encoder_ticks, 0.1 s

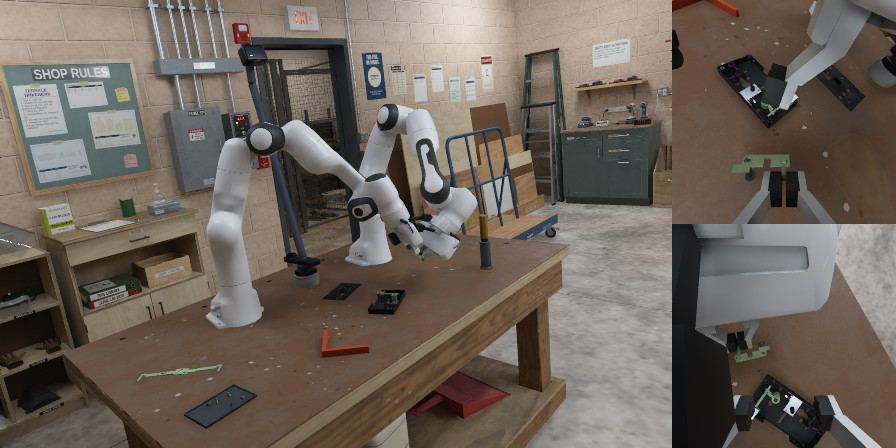R joints 56 19 -8 125 26 16 -35, 489 94 179, 19 32 -93, 87 -49 0, 50. L joints -38 24 48 136 35 52 -120, 467 168 128, -38 -64 -66, -92 31 23, 3. Camera 1510 -1163 643, -73 66 -21, 69 72 -13
2688,2265,1953,3471,2339,2229,1649,50,1619,2317,2599,3597,2451,2644,681,3

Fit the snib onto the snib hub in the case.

2682,2279,1963,3463,2352,2220,1646,50,1626,2391,2612,3544,2430,2635,569,4
